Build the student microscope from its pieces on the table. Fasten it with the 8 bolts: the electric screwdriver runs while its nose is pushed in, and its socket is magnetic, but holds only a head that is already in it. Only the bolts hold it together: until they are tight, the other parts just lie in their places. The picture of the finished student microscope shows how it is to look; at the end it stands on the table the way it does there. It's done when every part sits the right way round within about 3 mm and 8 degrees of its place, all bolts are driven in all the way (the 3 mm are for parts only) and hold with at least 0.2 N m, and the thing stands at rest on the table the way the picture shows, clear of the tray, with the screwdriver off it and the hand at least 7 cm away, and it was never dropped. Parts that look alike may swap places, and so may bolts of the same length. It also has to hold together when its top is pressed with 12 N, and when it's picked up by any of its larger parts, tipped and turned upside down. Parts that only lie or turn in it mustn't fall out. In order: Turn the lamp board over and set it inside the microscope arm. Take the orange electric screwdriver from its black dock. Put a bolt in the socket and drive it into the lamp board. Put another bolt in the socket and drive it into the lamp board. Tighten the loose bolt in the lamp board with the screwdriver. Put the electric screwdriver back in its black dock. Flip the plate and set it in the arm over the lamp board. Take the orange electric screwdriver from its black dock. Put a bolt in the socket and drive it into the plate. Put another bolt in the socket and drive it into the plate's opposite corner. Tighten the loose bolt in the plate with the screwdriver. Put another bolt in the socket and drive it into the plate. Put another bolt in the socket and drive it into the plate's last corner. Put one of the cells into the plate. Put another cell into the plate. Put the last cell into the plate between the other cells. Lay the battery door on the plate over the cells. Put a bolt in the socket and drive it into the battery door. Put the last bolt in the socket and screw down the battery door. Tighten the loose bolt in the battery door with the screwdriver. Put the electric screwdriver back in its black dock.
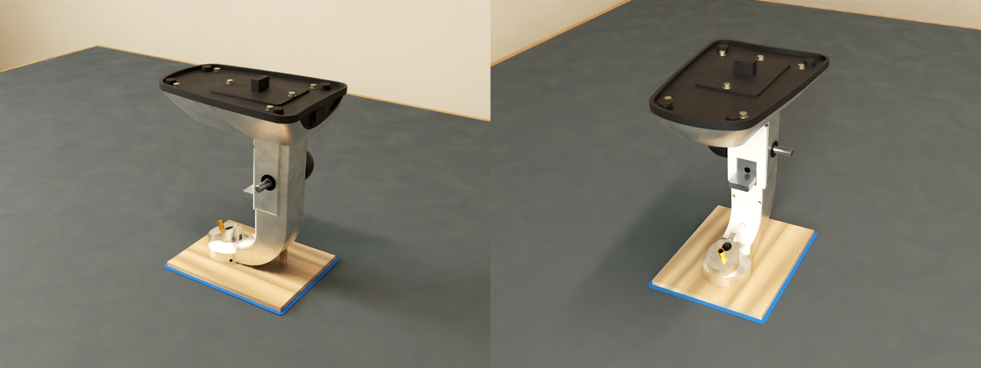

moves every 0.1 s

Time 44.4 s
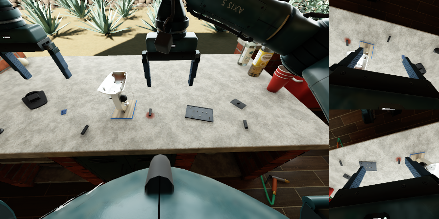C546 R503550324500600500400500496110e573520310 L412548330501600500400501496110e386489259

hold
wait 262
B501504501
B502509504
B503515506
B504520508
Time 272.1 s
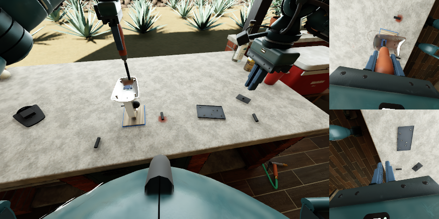C546 R568557331500600500491500600009e619527282 L459540368502600500515500401034e428510303

L500505499
L500504499
L501504499
L501505499
L501505499
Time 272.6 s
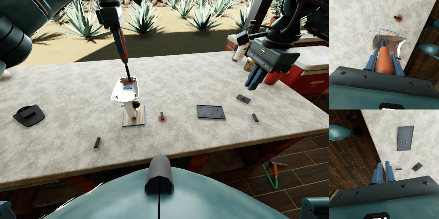C546 R568557331500600500491500600009e619527282 L459543368502600500515500401034e427512303

L500505500
L500505500
L500505499
L499504499
L499503500
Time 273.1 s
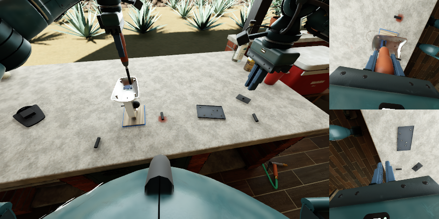C546 R568557331500600500491500600009e619527282 L459546368502600501515500401034e425513303

L500503500
hold
L500502499
L500501500
L500502500
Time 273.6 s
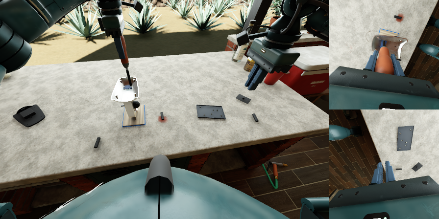C546 R568557331500600500491500600009e619527282 L459548368502600500515500401034e424514304

hold
L500501500
L500501500
hold
L500499500
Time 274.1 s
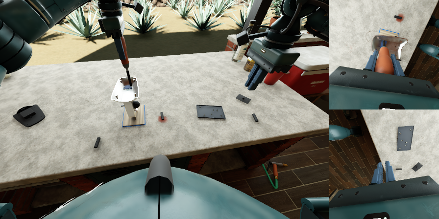C546 R568557331500600500491500600009e619527282 L459548368502600501515500401034e424515304

hold
hold
hold
hold
hold
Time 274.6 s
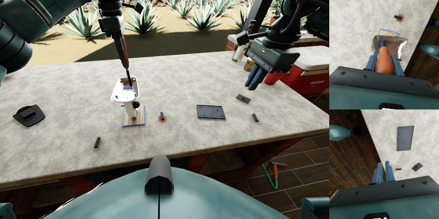C546 R568557331500600500491500600009e619527282 L459548368502600500515500401034e424515304

hold
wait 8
L500501500
L499503500
L499505499
hold
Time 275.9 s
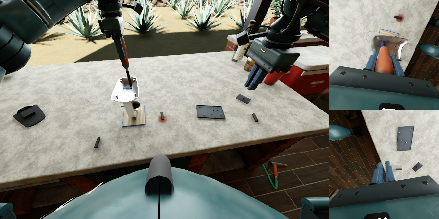C546 R568557331500600500491500600009e619527282 L458549368502600501515501401034e423515304

hold
L500504500
L501504501
hold
L500504502
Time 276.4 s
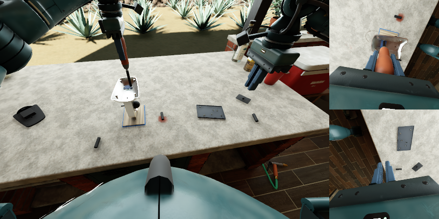C546 R568557331500600500491500600009e619527282 L459549368502600500515500401034e424515304

L499505501
hold
L500503500
hold
L501504501
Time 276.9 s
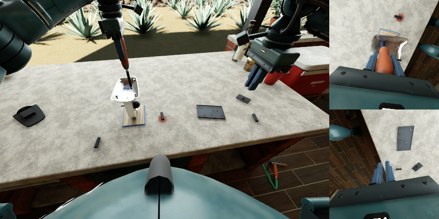C546 R568557331500600500491500600009e619527282 L458549368502600500515500401034e423515304

hold
hold
L500504500
hold
hold
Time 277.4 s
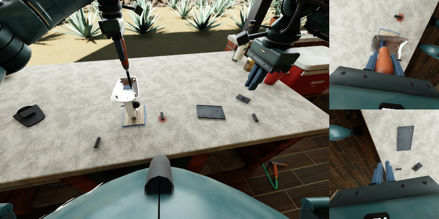C546 R568557331500600500491500600009e619527282 L458550368502600501515500401034e423515304

L500504501
hold
hold
L501505501
hold
